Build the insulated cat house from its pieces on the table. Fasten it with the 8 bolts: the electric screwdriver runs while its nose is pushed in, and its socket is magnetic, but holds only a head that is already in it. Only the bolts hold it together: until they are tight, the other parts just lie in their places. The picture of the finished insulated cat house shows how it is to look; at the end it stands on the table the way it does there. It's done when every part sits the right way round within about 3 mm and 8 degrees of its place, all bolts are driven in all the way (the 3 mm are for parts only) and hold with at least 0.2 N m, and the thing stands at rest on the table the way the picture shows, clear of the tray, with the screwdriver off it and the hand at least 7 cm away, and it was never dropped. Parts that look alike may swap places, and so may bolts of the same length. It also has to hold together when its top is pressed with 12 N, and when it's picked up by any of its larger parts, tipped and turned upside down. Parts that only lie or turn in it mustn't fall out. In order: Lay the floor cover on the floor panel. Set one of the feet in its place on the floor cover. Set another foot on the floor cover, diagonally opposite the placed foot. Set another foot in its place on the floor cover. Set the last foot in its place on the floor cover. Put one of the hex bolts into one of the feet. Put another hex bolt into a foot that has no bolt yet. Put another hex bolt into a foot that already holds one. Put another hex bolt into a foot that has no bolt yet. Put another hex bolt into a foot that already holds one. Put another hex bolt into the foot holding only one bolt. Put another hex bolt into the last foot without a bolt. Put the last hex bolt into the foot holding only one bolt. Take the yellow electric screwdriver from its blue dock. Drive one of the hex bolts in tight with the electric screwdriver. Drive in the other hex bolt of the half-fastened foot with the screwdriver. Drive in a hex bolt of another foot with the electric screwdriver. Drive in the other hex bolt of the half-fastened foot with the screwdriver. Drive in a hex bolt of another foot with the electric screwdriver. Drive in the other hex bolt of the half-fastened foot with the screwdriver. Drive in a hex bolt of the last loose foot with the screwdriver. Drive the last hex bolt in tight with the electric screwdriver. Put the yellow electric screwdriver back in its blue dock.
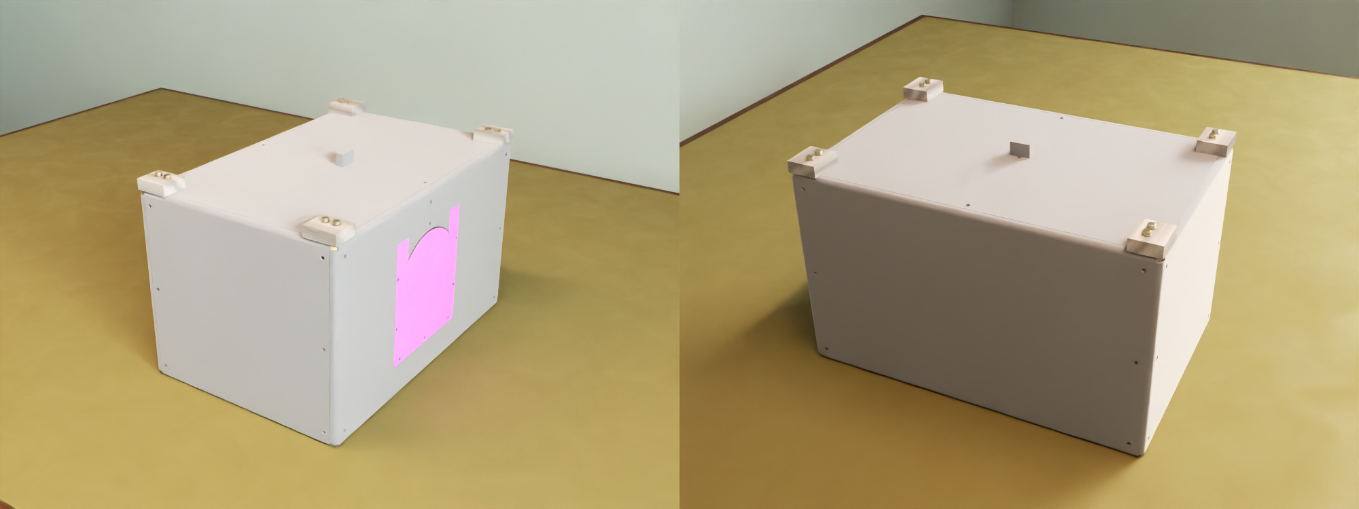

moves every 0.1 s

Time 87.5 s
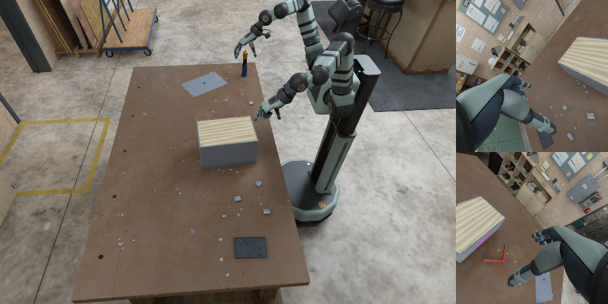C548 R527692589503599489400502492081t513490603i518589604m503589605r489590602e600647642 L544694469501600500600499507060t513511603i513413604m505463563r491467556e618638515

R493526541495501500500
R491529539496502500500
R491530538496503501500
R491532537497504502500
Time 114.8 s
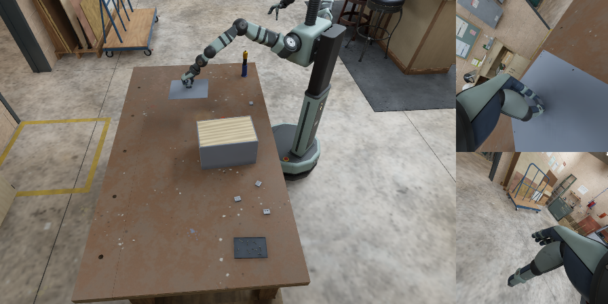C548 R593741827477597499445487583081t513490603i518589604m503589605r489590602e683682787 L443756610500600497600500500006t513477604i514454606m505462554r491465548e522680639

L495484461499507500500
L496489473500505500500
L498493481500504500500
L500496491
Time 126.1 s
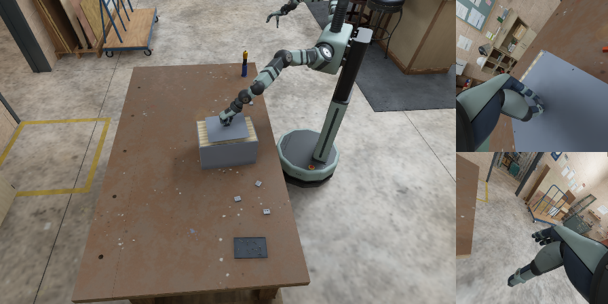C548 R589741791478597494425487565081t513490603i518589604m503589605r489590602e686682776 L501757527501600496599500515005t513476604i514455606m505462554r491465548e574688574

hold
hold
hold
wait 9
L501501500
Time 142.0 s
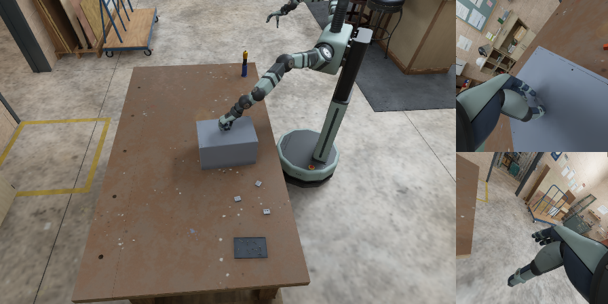C548 R589741791478597493425487565081t513490603i518589604m503589605r489590602e686682776 L500763526499600498599501514016t512480605i513440605m505464562r491466555e576691569

Lt500502500e505495495
hold
hold
hold
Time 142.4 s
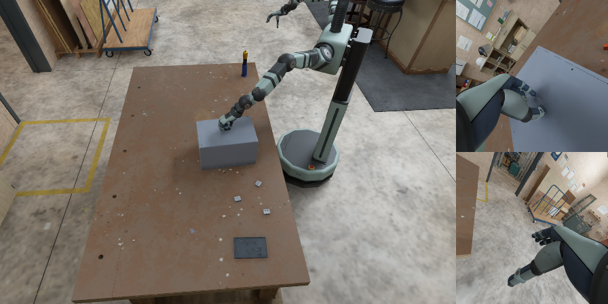C548 R589741791478597494425487565081t513490603i518589604m503589605r489590602e686682776 L501763526499600498599501514017t512481605i513440605m505464562r491466555e577690567

L501497501
L501493501
L501486501
L502480500t500499500
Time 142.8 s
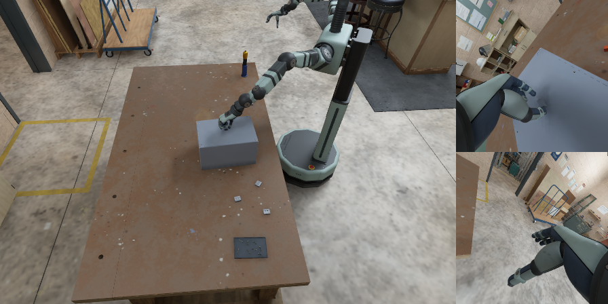C548 R588741791478597494425487565081t513490603i518589604m503589605r489590602e686682776 L500759526499600498599501514017t512482605i513440605m505464562r491466555e578688568

L502476501
L502475501
L501482501
L501492500
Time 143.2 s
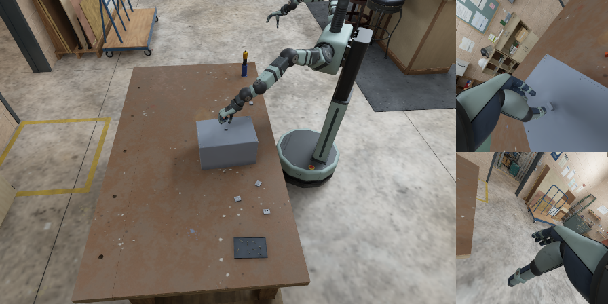C548 R589741791478597493425487565081t513490603i518589604m503589605r489590602e686682776 L501751526499600498599502514016t513481605i513440605m505464562r491466555e579684569

hold
hold
hold
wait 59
L502502500
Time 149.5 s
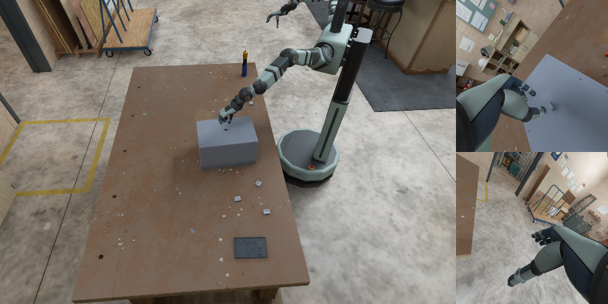C548 R589741791478597494425487565081t513490603i518589604m503589605r489590602e686682776 L501751526499600498599502514016t513481605i513440605m505464562r491466555e579684568

L502506500
L501511500501500500500
L501515500501500499500
L501517499501499499500
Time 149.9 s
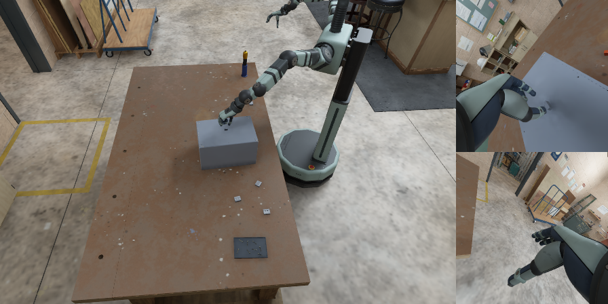C548 R589741791478597493425487565081t513490603i518589604m503589605r489590602e686682776 L501756526499600499599501514016t513481605i513440605m505464562r491466555e579686568

L500516500
L501513501
L502508501
L502504500
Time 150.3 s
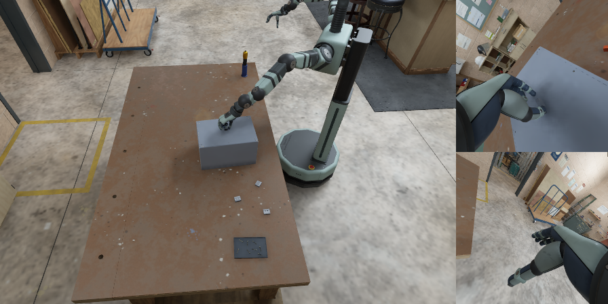C548 R589741791478597494425487565081t513490603i518589604m503589605r489590602e686682776 L500762526500600500599500515016t513481605i513440605m505464562r491466555e578690567

L502502500
hold
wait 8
Lt500499500i500499501
Lt500495500i500503501
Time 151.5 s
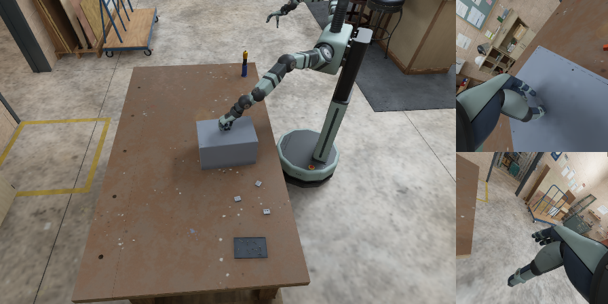C548 R589741791478597494425487565081t513490603i518589604m503589605r489590602e686682776 L501762525500600500599500515016t513480605i513439605m505464562r491466555e578690567

Li500504500
Lt500495500i500506500
Lt500501500i500506500
Lt500501500i500505500
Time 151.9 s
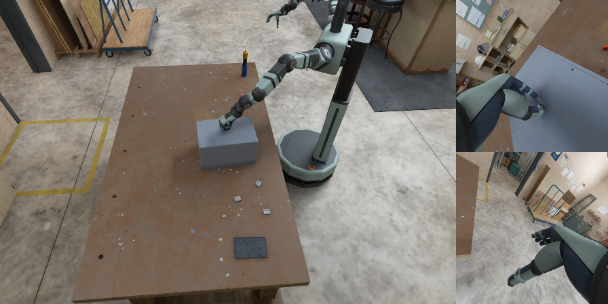C548 R589741791478597493425487565081t513490603i518589604m503589605r489590602e686682776 L501762525500600500599500515011t513478605i513445606m505464562r491466555e578690567

Li500506500
Li500506500
Li500506500
Li501506500
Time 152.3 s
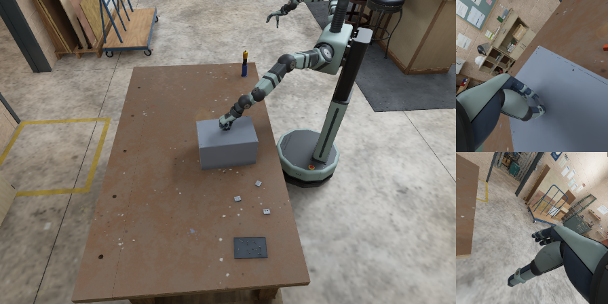C548 R589741791478597494425487565081t513490603i518589604m503589605r489590602e686682776 L500762525500600500599500515010t513479605i513450606m505464562r491466555e578690567

Lt501494499i501504499
Lt501490498i502508497m500500498r500500498
Lt501489498m500500497
Lt500489498i501509497r500500498
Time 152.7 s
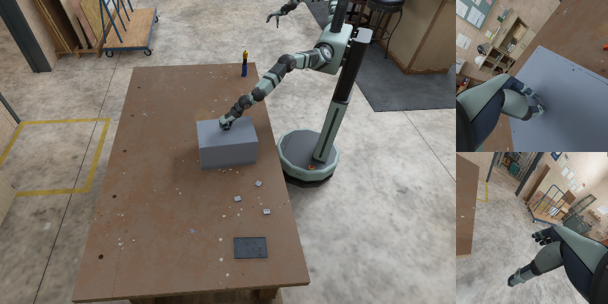C548 R589741791478597494425487565081t513490603i518589604m503589605r489590602e686682776 L501762525500600500599500515007t513477605i514451606m505464560r491466554e578690567

Lm500500497r500500498
Lm500500497r500500498
L501499501t501491498r500500498
Lm500500497r500500498
Lr500500498
Lm500500498r500500498
Lm500499498r500499498
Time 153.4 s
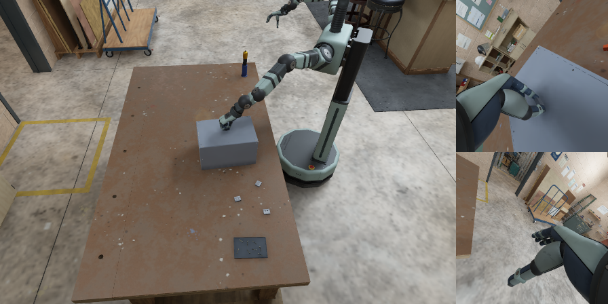C548 R589741791478597494425487565081t513490603i518589604m503589605r489590602e686682776 L501762525500600500599500515007t513477605i513451606m505463555r491466550e578690567

hold
hold
Lr500499499
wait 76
L501500500
L501501500
hold
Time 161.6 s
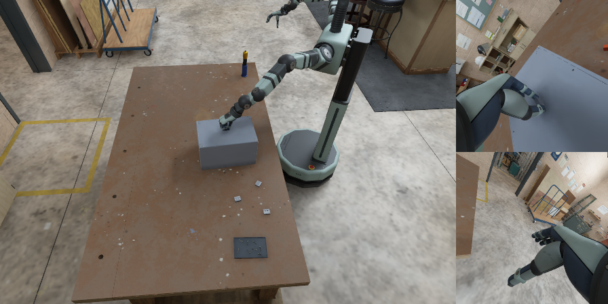C548 R589741791478597493425487565081t513490603i518589604m503589605r489590602e686682776 L500763526500600500599500515008t513477605i513451606m505462554r491464548e578691567

L502501500
hold
hold
hold
hold
hold
hold
hold
hold
hold
hold
hold
hold
hold
hold
hold
hold
hold
hold
hold
hold
hold
hold
hold
hold
hold
hold
hold
hold
hold
hold
hold
Lt502491498
hold
hold
hold
hold
hold
Li502510497
hold
hold
Lt500490498
hold
hold
hold
hold
Lt501490498
hold
hold
hold
hold
hold
hold
hold
hold
hold
hold
hold
hold
hold
hold
hold
hold
hold
hold
hold
hold
hold
hold
hold
hold
hold
Lt502490497
hold
hold
hold
hold
Lt501490498
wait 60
Lt501493499i501507498
Lt500498500i500502500
Lt500501500i500499500
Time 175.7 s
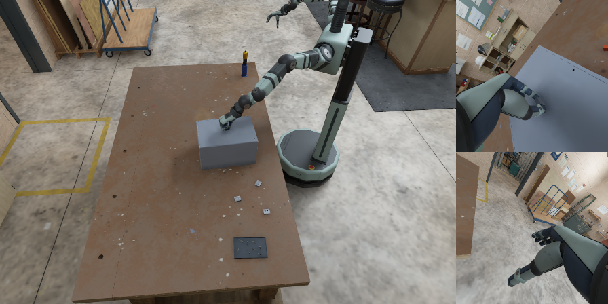C548 R589741791478597493425487565081t513490603i518589604m503589605r489590602e686682776 L500762526499600500599501515008t513478605i514452606m505462554r491464548e578691567

hold
Lt500501500i500499500
Lt500501500i500498500
Lt500503500i499496500
Lt500507499i499490499m500501502r500501502
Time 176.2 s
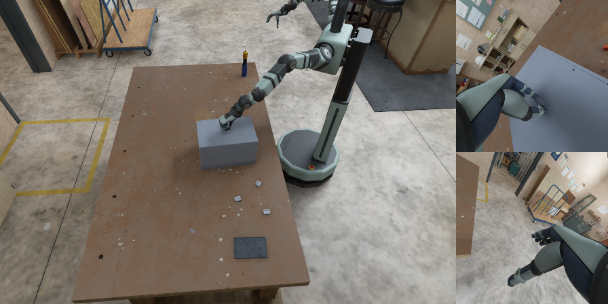C548 R589741791478597493425487565081t513490603i518589604m503589605r489590602e686682776 L500763526499600500599501515012t513480605i514450606m505462554r491464548e578691567

Lt500508499i499486498m500501504r500501504
Lt500508499i499486498m500500503r500501505
Lt499505499i499490498m500502504r500501505
Li499499501m500500505r500501504
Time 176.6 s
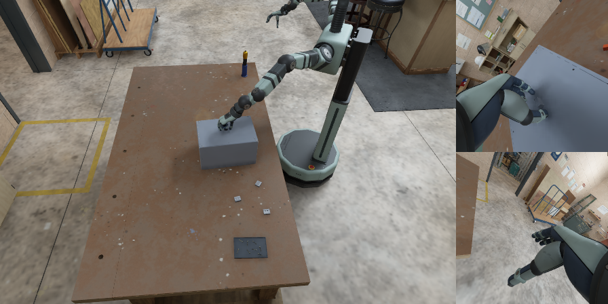C548 R589741791478597494425487565081t513490603i518589604m503589605r489590602e686682776 L500763526500600500599500515025t513487604i513435604m505464558r491466553e578691567

Li500504502
Lt499501500
Lt500498501i501505501
Lt500495501i500505500m500500501
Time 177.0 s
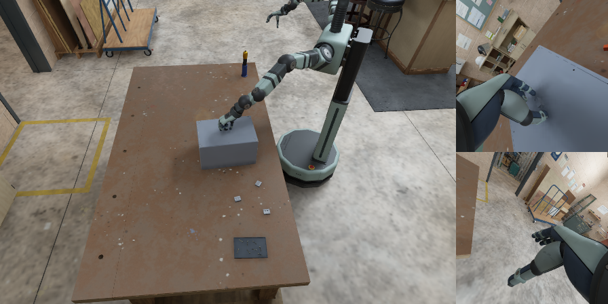C548 R589741791478597493425487565081t513490603i518589604m503589605r489590602e686682776 L500763525499600500599501515025t512488604i512437606m505463562r491466555e578691567

Lt500494501i500505499
Lt500495500i500505499
Lt500496500i501505499
Lt500498499
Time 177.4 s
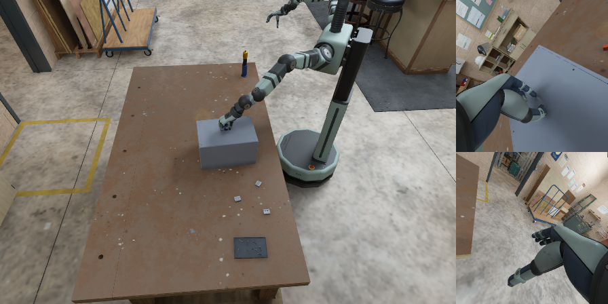C548 R589741791478597493425487565081t513490603i518589604m503589605r489590602e686682776 L501763526500600500599500515017t513483605i513442605m505464562r491466555e578691567

Lt501494499i501505499m500500499r500500499
Lt501491498i501507498m500500497r500500497
Lt500493499i500505499
Lt500497500i500504500m500500497
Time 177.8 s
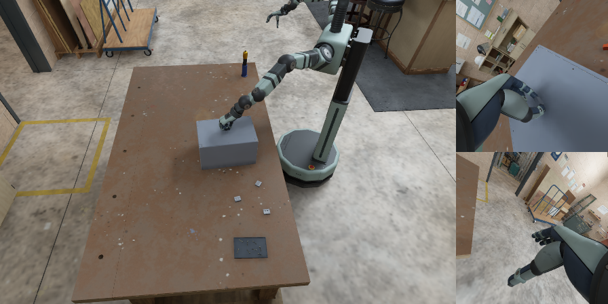C548 R589741791478597493425487565081t513490603i518589604m503589605r489590602e686682776 L501763525500600500599500515009t513477603i514448604m505464560r491466553e578691567

Lt499504501i499492502m500500502r500500503
Lm500500502
Lt499505501i499492501
Lt500504501i499494501m500500502e503499497
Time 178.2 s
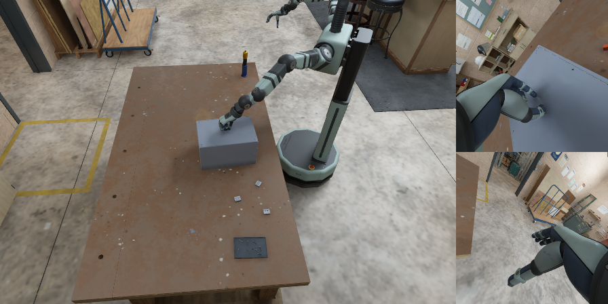C548 R589742791478597493425487565081t513490603i518589604m503589605r489590602e686682776 L501763526500600500599500515016t512481604i513442605m505464561r491466556e578691567

Li499495500m500500501
Li499496500
Lt500501500
L501499500i500501500
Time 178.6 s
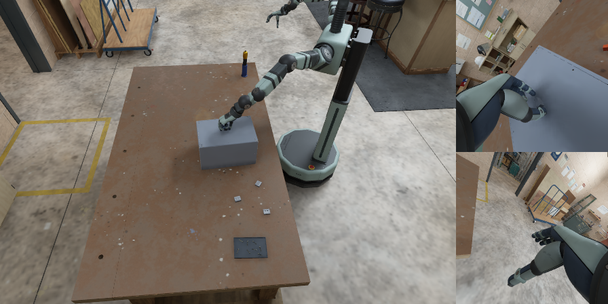C548 R589741791478597493425487565081t513490603i518589604m503589605r489590602e686683776 L500763526500600500599500515019t512482605i512438605m505464562r491466556e578690566

L502495500
L501489500t501500500
L500481500t500499500
L500476501i500501500
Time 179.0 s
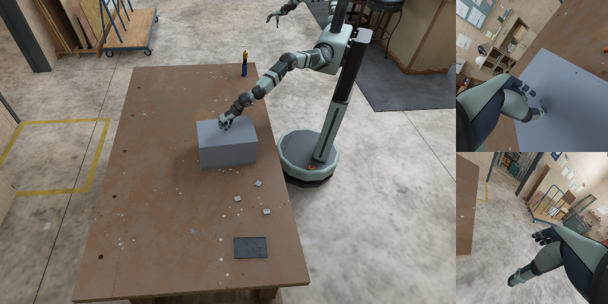C548 R589741791478597494425487565081t513490603i518589604m503589605r489590602e686683776 L500758525500600500599500515018t513482605i512440605m505464562r491466556e579688566

L501474501500500500500
L502480501t500499500
L502490500
hold
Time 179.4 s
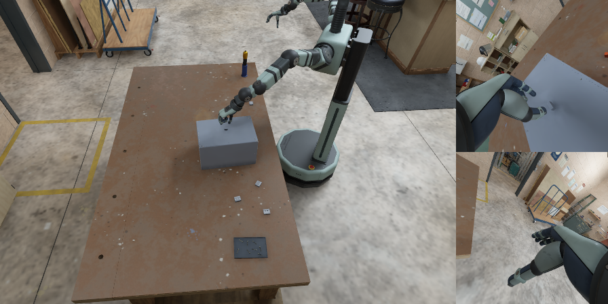C548 R589741791478597493425487565081t513490603i518589604m503589605r489590602e686683776 L500751525500600500599500515017t513481605i512440605m505464562r491466556e580684567

hold
hold
L501499501
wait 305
Lt500503501i501496501m500500504
Lt500512501i501487502m499496518
Lt500522500i504478500m498479536
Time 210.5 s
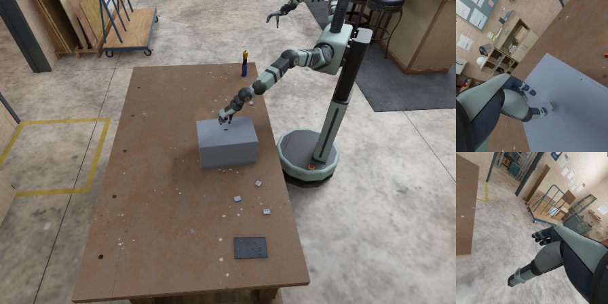C548 R589741791478597494425487565081t513490603i518589604m503589605r489590602e686683776 L500752526500600500599500515022t513485606i513435607m505464568r491466556e580684567

Lt500525498i505476498m499454538
Lt500519497i505483497m500455525
Li504491498m502465508
Lm502483500
